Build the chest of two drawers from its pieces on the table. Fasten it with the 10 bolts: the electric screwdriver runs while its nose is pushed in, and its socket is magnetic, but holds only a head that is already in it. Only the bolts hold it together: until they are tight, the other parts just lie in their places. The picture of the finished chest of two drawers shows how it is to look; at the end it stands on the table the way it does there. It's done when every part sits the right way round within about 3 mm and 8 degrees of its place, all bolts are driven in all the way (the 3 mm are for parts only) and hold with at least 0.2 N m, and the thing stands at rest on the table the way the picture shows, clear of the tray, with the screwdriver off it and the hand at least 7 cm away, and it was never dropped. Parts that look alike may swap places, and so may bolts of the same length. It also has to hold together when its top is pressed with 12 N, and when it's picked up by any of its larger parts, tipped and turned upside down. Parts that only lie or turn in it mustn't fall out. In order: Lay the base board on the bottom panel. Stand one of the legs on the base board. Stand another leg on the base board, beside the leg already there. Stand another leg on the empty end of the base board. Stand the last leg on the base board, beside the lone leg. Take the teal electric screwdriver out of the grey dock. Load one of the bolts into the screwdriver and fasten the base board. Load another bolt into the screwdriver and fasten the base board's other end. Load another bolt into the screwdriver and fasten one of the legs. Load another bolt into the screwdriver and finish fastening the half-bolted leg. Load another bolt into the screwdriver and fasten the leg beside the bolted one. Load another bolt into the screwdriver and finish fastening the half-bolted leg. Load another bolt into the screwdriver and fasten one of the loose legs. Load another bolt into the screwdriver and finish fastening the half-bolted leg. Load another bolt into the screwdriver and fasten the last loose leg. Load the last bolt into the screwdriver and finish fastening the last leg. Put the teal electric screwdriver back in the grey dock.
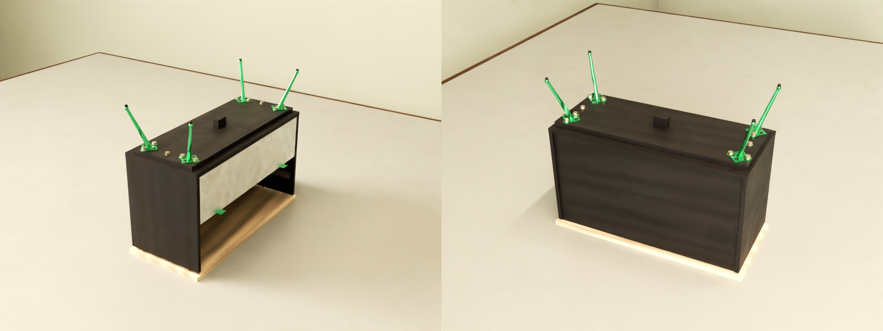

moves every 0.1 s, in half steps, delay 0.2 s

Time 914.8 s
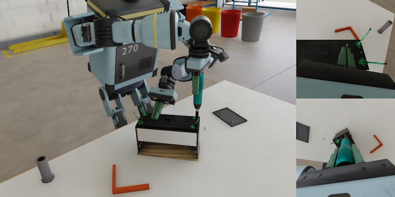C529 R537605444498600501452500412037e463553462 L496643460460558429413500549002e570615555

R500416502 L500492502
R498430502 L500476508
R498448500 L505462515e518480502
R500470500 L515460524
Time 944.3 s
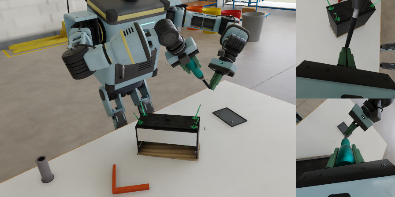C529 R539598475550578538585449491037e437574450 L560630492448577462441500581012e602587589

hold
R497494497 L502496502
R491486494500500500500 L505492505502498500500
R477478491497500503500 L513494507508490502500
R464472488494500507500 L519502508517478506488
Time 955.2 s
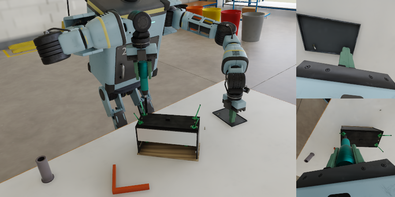C529 R489604471500600496600500503037e416560450 L590680500500600500535500406000e594591569

L508498502
R500504498 L500494500500500500514
R504504501 L487488495500500500510
R508504502 L475484493
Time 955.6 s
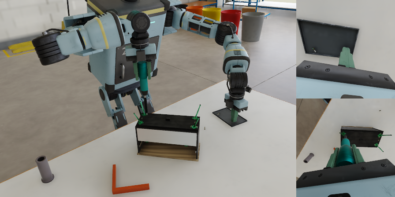C529 R489604471501600498600499503037e416561450 L592680501500600500535500406000e594591570

R504504501 L469484491
R500504502 L474488488e496488489
R494504501 L483494492
R492504500 L493498496
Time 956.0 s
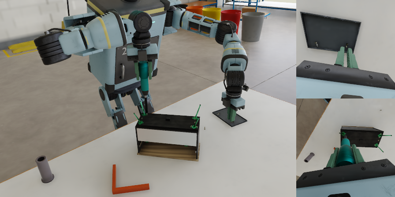C529 R489604471499600497600501503037e417561450 L587677499500600500535500406010e594589568

hold
R498506500
R503506497
R507504495
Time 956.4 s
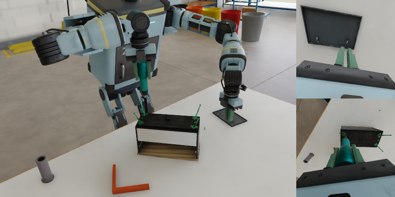C529 R489604471501600497600499503037e415561450 L585676498500600500535500406010e593589568

R504504499
R500504502
R497504505
R495504505
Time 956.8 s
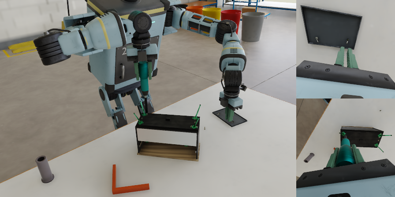C529 R489604471500600497600501503037e417561450 L585676498500600500535500406010e593589568

hold
hold
hold
R500504498
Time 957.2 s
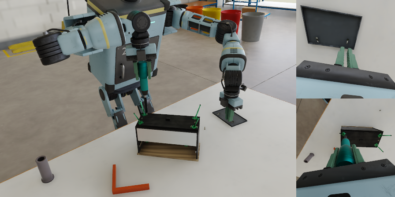C529 R489604471501600496600499503037e416561450 L585676498500600500535500406010e594589568

hold
hold
hold
hold
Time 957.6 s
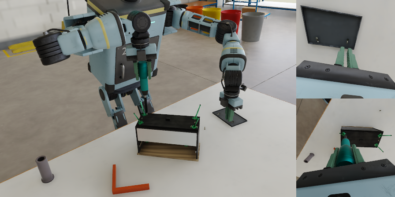C529 R489604471500600497600500503037e416561450 L585676498500600500535500406010e594589568

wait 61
L500500500500500500490
R498500500 L506502501
R498496500 L512504503
L517506506
R498502498 L523510507500498502500
R498502500 L521512509
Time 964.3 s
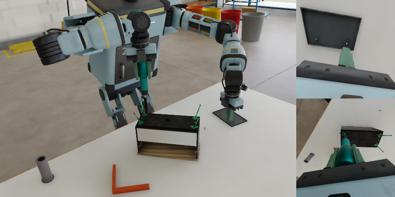C529 R489603471500600497600500503037e416561450 L587677499500600500535500406000e594589568

R496502501 L513516507
L506514501
R496502501 L504510501
R498502500 L504504501
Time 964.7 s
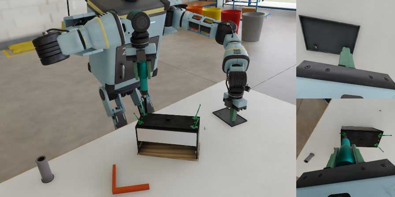C529 R488603471501600497600499503037e415561450 L590680500499600500536501407000e594591569

R503502497 L507504504
R506502493 L507504504
R506502493 L507504504
R503504497 L505500503
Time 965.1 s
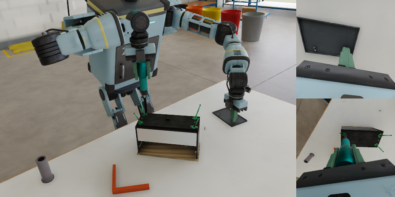C529 R488603471500600497600500503037e416561450 L592680500499600500536500407000e594591570

R502504500 L500494500500500500514
R501504504e498494502 L487486493500500500510
R499502506 L476480489
R500502502 L474484488
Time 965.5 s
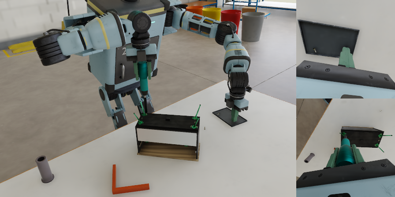C529 R489604471499600498600501503037e416561450 L592679501499600500536500407009e594590570

R498504498 L477494493
R499502494 L487494495
R497502493
R499502496
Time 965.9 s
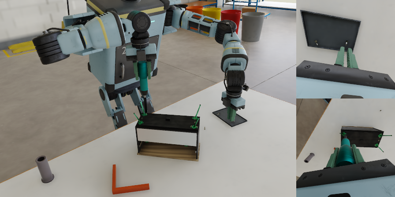C529 R488604471500600497600500503037e415560450 L587676499499600500535500407010e593589568

R502504498
R506504501
R507502504
R503502503
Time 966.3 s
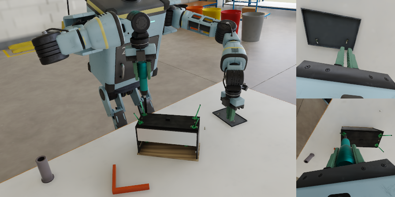C529 R489604471500600498600500503037e416560450 L586676499499600500536500407010e593589568

R498502502
R492502498
R492502498
hold
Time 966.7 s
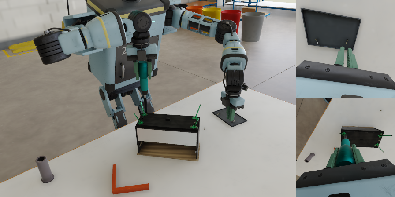C529 R489604471500600497600500503037e415560450 L587676499499600500536500407010e593589568

hold
R502504498
R504504499
hold
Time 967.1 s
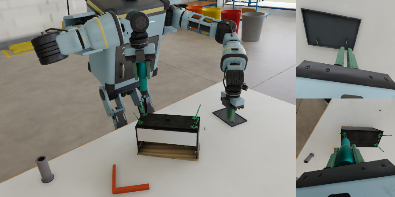C529 R488603471501600497600499503037e415561450 L587676499499600500536500407010e593589568

hold
hold
hold
hold
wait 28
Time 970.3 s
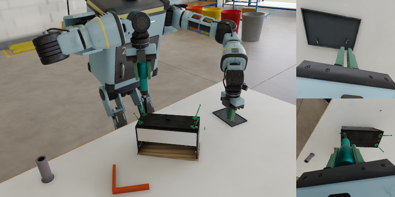C529 R489604471500600497600500503037e416561450 L587676499499600500536500407010e593589568

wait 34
L500500500500500500505
R502498498 L502502500
R505496497 L505506503498502498500
R502500498 L509510506500504498497
R500502500 L509514506500504500500
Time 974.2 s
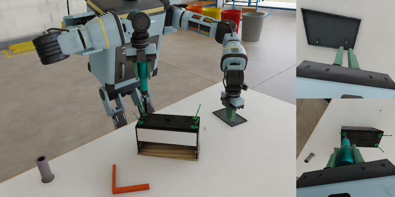C529 R489603471500600497600500503037e416560450 L587676499499600500535500406015e594589569

R498502498 L507516504
L506516501
R497504495 L502516498
L500514498
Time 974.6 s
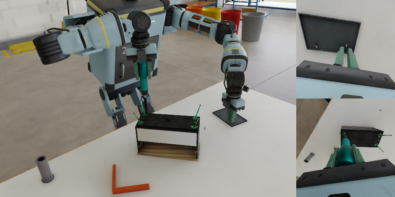C529 R489603471500600497600500503037e416561450 L589679500500600500533500406012e593591569

R500502498 L500510500
R506502499 L500506502
R510504502
R510504502 L500504502500502500488
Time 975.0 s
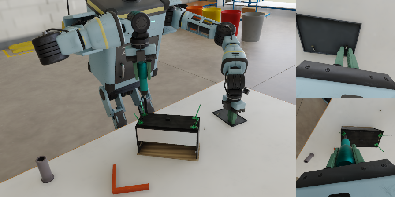C529 R489603471500600498600500503037e416561450 L589682500500600500533500406012e593592569

R502502500
R496502499
R494502501
R494502501
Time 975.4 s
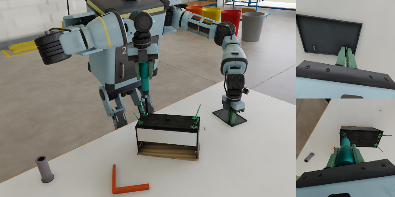C529 R489603471500600497600500503037e417561450 L589682500500600500533500405002e593592569

R498504498
R503504497
R505504495
R505504495
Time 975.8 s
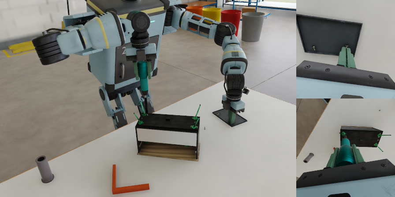C529 R489604471501600497600499503037e416561450 L589682500500600500533500405002e593592569

R504504499
R501504504
R499502506
R499502506
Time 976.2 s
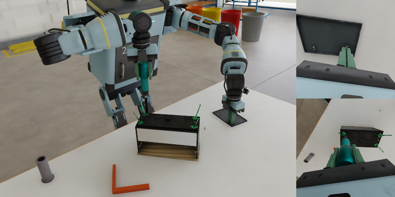C529 R490604471500600497600501503037e417561450 L589682500500600500532500405002e593592569

R498502502
R497502497
R497504493
R500504492
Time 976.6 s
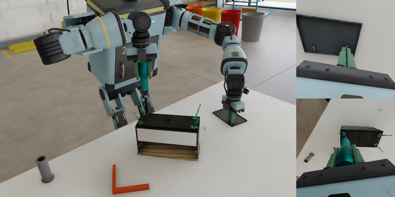C529 R489603471500600496600500503037e416561450 L589682500500600500533500405002e593592569

hold
R500502498
R502504500
R502504502
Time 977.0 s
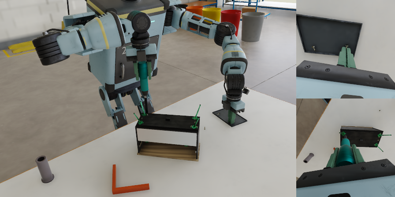C529 R489604470501600498600499503037e416561450 L589682500500600500533500405002e593592569

hold
hold
hold
hold
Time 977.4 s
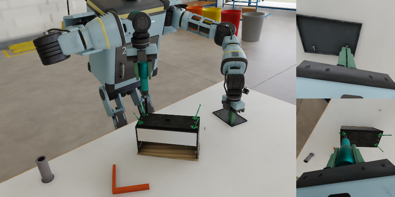C529 R489604471500600497600500503037e416561450 L589682500500600500533500405002e593592569

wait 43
L500502498
R500500500 L498494498
R500496502 L496484499500502500500
R497498503 L489468496500512502500
R497502503 L475456491497526505500
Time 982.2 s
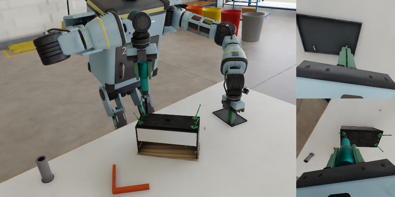C529 R489603471500600497600500503037e416561450 L588680500500600500532500405002e593591569

L461448481492544509500
R500504498 L448446475489560512500
R501504496 L439448469487570512500
R499502496 L436452464483574511500
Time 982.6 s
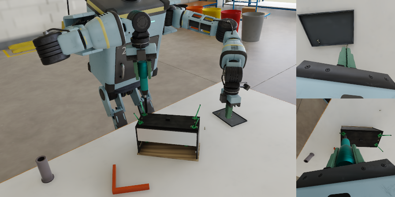C529 R489603471500600497600500503037e416561450 L580670496494600495501495400002e595587570

R498502498 L434456463481574510500e499488485
R499504504e500494500 L436460466479574510500
R500504508 L433462467476574507500
R500502508 L436456464472572506500
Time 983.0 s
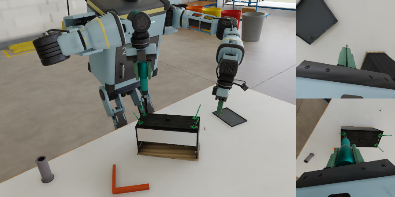C529 R489604471500600497600500503037e416561450 L566660489481598489449481416002e594584567

R499504504 L433462467472572506500
R496502499 L434456465469572503500
R495502495 L436456466467570501500
R493502494 L434456465465570501500
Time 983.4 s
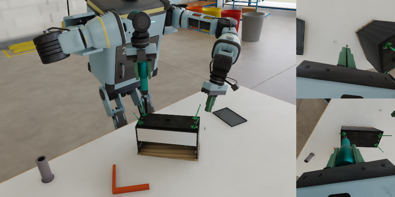C529 R489604472501600496600500503037e416560450 L552650481470593481415465460002e592584563

R497502497 L435454468463568500500
R502500500 L437452470462566498500
R507496504 L435450470458566497500
R507496504 L431448467456566497500
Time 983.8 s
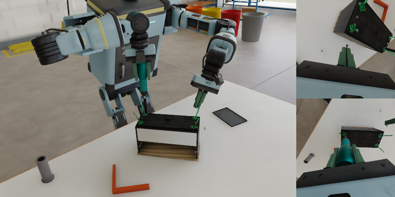C529 R488604471501600497600500503037e415561450 L538640474459588475409462517002e589585559

L434448465456562495500
R498498500 L436450464454560494500
R494498501 L440464467456554495500
R493500503 L444482467460544494500
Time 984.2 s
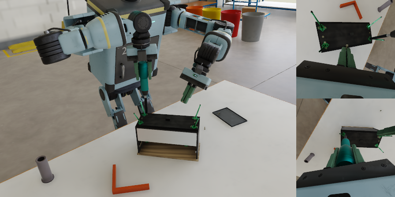C529 R489604472500600497600500503037e416560450 L524629467448580469429480567002e584585554

R498500500 L451510471472530496500
R503500497 L456538476484518497500
R507500495 L465552480492508498500
R509498496 L471552484
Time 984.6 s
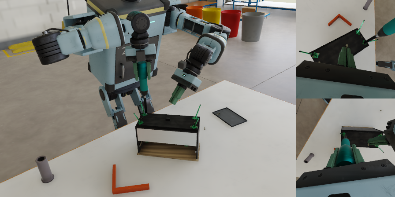C529 R489604471500600497600500503037e416561450 L512630460443575466448499585002e578590548

L482544488
R502498500 L491532494
R498498502 L498518498
R498498502 L498512500
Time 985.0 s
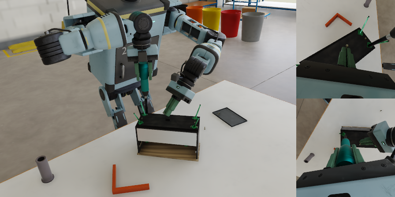C529 R489604471499600497600501503037e417561450 L508640457443575466449500586002e573595546

R498498502
hold
hold
hold
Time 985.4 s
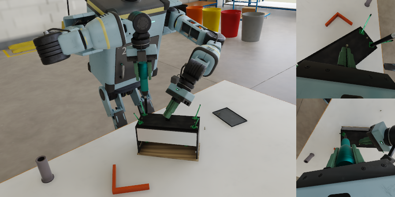C529 R489604471500600497600500503037e416561450 L508641457443574465448500586002e572596546

hold
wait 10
R500502500
R500506500
R500508500
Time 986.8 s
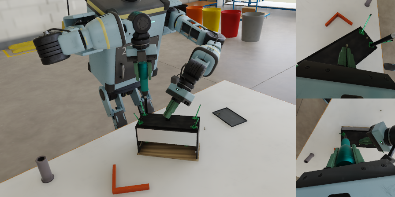C529 R489605471500600497600500503037e416561450 L508641457443574465448500586002e572596546

R502508500
R502512500
R500510500
R500510500
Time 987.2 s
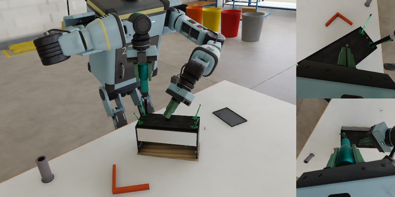C529 R489606472499600497600501503037e417561450 L508641457443574465448500586002e572596546

hold
hold
hold
hold
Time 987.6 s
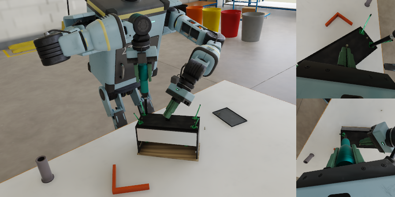C529 R489606472500600497600501503037e416562450 L508641457443574465448500586002e572596546

R500508500
hold
hold
R500508502
